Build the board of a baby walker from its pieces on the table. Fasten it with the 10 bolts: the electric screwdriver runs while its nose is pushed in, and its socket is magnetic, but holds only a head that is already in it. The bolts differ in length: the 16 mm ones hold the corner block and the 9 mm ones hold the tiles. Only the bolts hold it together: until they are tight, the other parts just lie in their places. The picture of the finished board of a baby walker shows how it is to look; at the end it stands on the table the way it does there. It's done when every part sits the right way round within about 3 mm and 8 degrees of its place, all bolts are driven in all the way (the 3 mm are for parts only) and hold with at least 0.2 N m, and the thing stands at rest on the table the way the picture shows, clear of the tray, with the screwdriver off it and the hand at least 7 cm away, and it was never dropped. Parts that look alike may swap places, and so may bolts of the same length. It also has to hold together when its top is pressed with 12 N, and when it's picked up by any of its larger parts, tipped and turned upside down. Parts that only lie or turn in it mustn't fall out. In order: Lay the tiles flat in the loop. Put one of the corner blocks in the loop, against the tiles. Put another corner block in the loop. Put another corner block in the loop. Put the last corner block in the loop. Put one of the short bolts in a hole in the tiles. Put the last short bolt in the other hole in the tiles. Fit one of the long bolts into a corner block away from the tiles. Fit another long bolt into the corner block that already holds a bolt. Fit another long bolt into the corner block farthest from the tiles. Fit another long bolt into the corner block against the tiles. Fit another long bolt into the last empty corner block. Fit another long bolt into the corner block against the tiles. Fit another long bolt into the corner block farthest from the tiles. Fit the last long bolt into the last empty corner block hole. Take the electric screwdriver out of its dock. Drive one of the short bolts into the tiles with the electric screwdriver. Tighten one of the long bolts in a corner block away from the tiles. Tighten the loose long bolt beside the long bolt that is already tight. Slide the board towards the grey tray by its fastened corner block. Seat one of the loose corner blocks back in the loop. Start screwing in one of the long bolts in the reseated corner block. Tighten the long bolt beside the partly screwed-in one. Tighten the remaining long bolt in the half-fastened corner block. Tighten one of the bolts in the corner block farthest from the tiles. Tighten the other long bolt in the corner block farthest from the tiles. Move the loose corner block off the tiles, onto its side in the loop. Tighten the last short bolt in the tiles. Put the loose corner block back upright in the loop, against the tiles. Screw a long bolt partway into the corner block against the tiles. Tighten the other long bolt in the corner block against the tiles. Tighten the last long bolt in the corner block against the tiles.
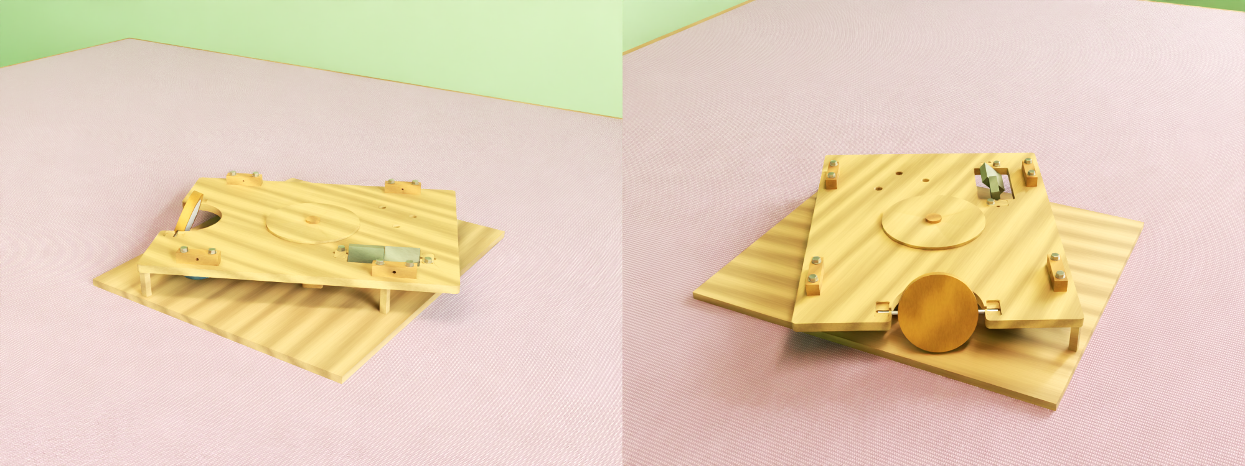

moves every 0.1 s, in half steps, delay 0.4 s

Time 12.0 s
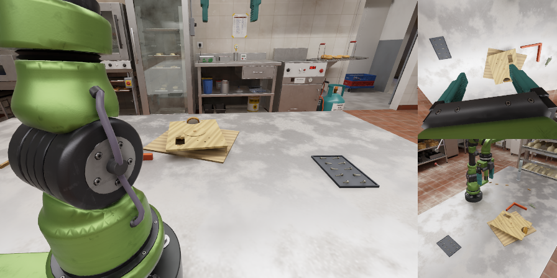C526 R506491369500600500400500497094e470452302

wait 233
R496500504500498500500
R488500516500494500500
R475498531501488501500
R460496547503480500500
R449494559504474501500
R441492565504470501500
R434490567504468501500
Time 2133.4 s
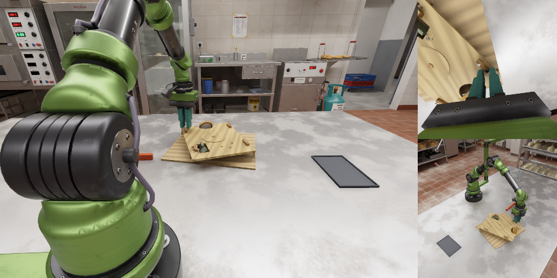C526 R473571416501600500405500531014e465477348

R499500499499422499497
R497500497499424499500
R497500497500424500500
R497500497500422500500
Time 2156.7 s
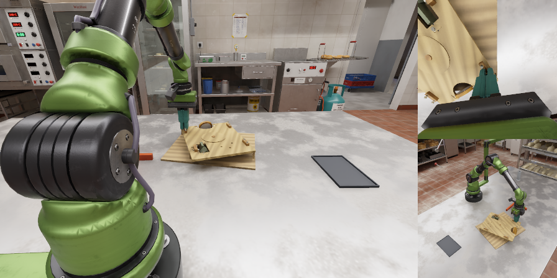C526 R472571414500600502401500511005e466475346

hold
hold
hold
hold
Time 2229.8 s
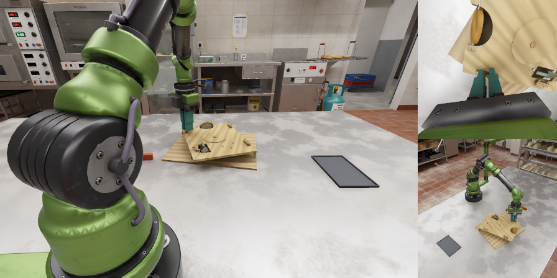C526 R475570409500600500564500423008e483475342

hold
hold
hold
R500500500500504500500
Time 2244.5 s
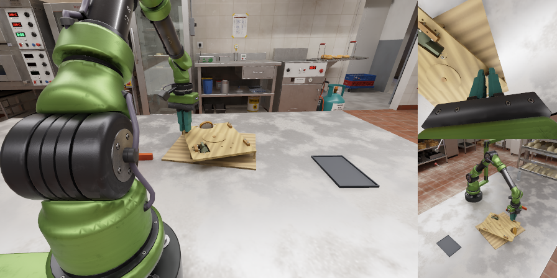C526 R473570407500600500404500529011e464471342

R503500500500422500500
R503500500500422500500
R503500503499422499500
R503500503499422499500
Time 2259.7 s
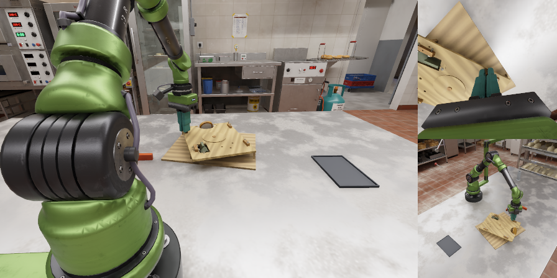C526 R473571408500600500424500565006e462471343

R500498503500572500500
R500498503500558500500
R500498503500540500505
R500498500500520500500
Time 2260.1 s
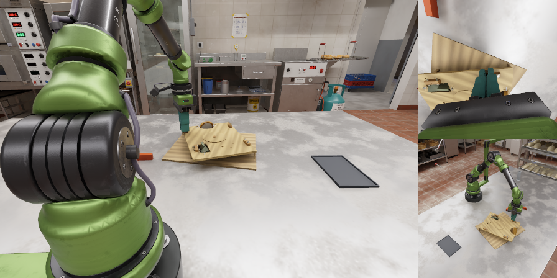C526 R472571408500600500472500596006e457473343

R500498500
hold
hold
hold
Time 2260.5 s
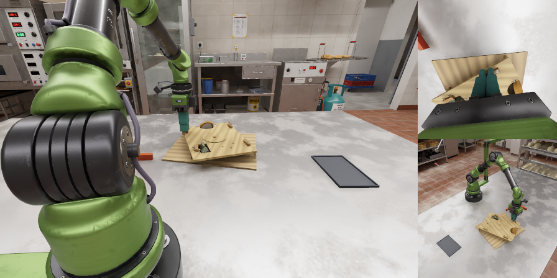C526 R472571409500600500515500599006e454474344

R499500499500496500500
R499500499500482500500
R500502497500462500500
R501502499500442500500
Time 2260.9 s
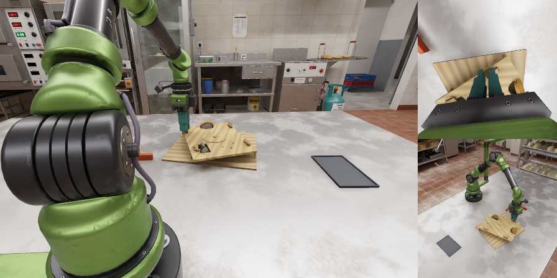C526 R472570409500600500517500598011e454474344

R500502497500430500500
R501500496500424500500
R503500494500422500500
R503498497500422500500
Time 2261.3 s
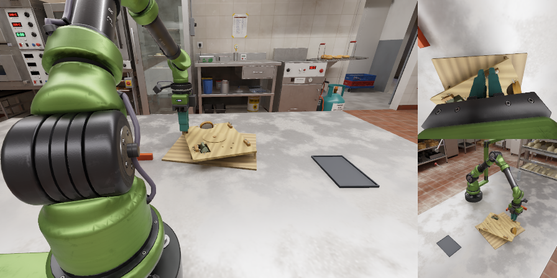C526 R472570409500600500503500600011e455473344

R503500497500422500500
R503500497500422500500
R503500497499422499500
R503500497499424499500
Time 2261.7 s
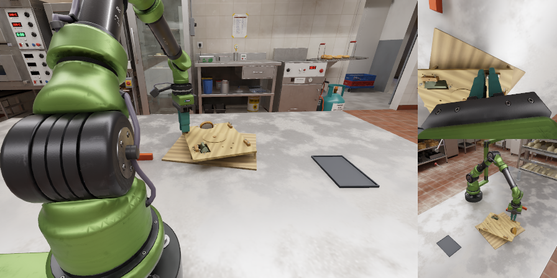C526 R473571408500600500451500587011e459472343

R503498500500424500500
R504498501500422500500
R504498501500422500500
R504500501500422500500
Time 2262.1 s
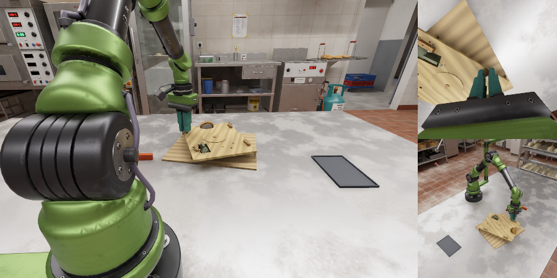C526 R473571407500600500411500546011e464471342

R504502501500424500500
R504502501500424500500
R504500501500422500500
R503498503500422500500
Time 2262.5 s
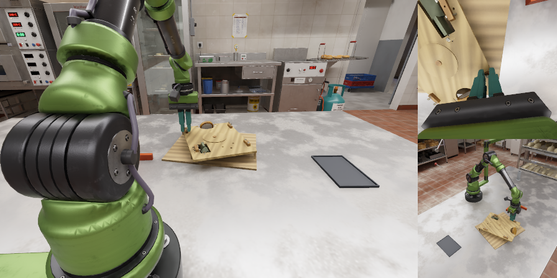C526 R474570407500600500400500491011e468471342

R503498503499422499500
R503500503499422499500
R502500504500422500500
R502500504500424500500
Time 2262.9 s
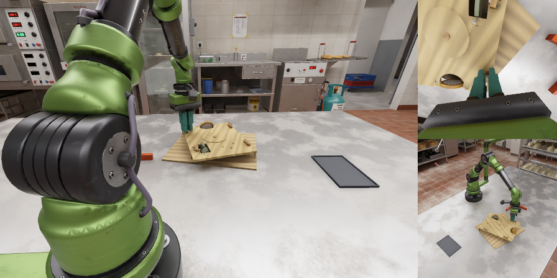C526 R475570407500600500421500439011e472471342

R502500504500424500500
R500500503500422500500
R499500504500422500500
R499502504500422500500
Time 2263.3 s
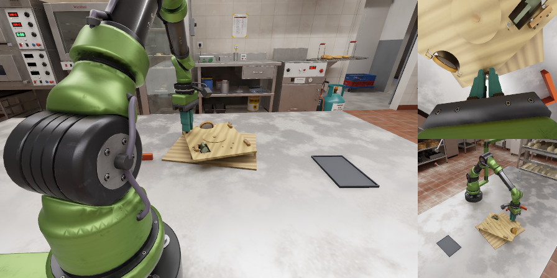C526 R475570408500600500467500405011e476472342

R499502504500428500500
R500500503500442500500
R499500501500460500500
R499500501500480500500
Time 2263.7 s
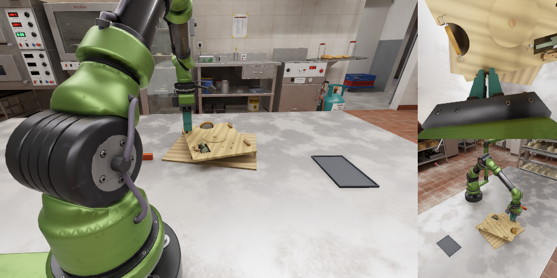C526 R475570409500600500524500403011e480473342

hold
R500500500
hold
hold
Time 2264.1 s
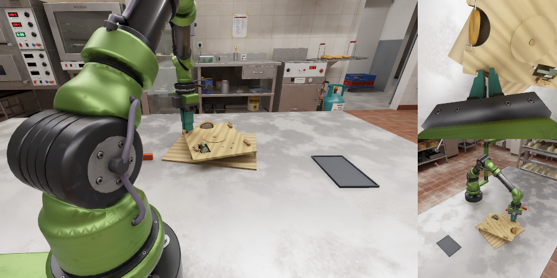C526 R475570410500600500562500422011e483475342

hold
hold
hold
hold
hold
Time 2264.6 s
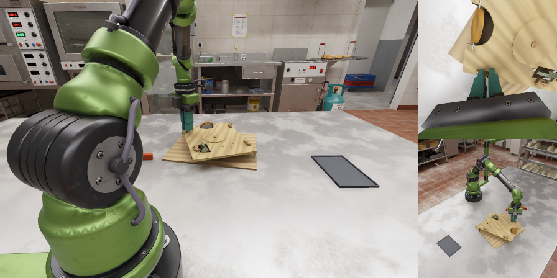C526 R475570410500600500564500423011e483475342

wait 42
R501500499
R501498499500500500497
R501498501500500500508
R500500500
hold
R500500500500500500497
R500500500500500500497
R500500500
hold
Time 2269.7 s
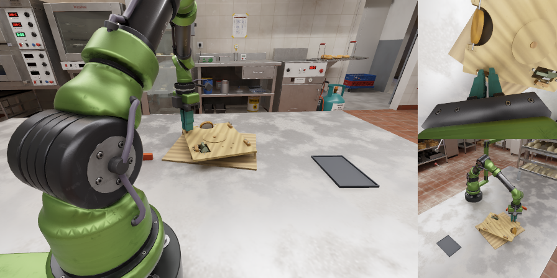C526 R475570410500600500564500423007e483475342

hold
hold
R500500500500508500500
R501500499500524500500
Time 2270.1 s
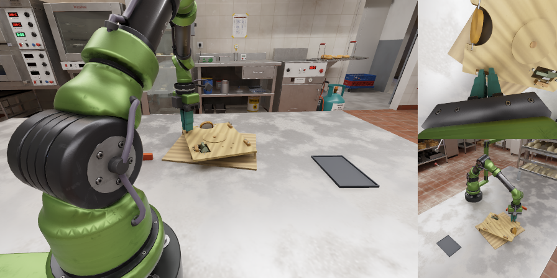C526 R475570409500600500564500423009e483475342

R501500499500542500500
R503500497500562500500
R503500497500574500500
R501500496500578500500
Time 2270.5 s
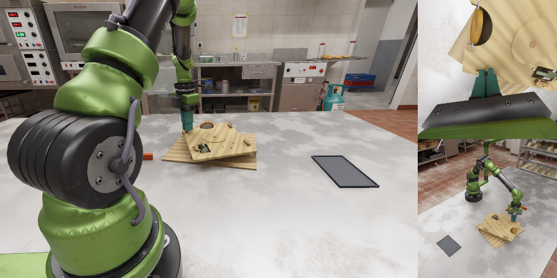C526 R475570409500600500562500422006e483474342

R501502496500578500500
R501502496500578500500
R500502497500576500500
R498500496500576500500
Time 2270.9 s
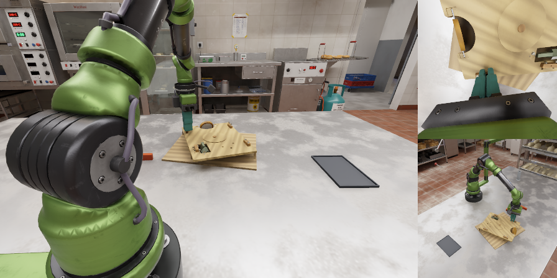C526 R475570409500600500526500403006e480474342

R498500496500578500500
R498500496499578499500
R498500496499578499500
R497498497500578500500
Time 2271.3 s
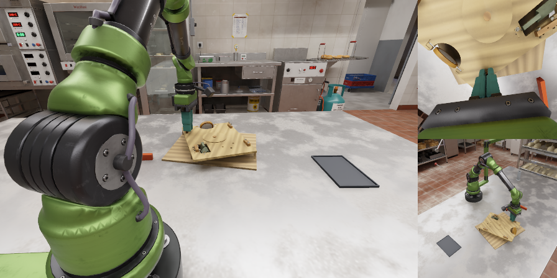C526 R475570408500600500469500405006e477472342

R497498497500578500500
R497498497500578500500
R496498499500576500500
R496500499500576500500
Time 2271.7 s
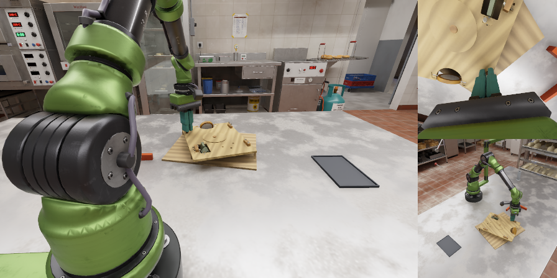C526 R475570408500600500422500437006e472471342

R497500500500578500500
R497500500500578500500
R496500502500578500500
R494500503500578500500
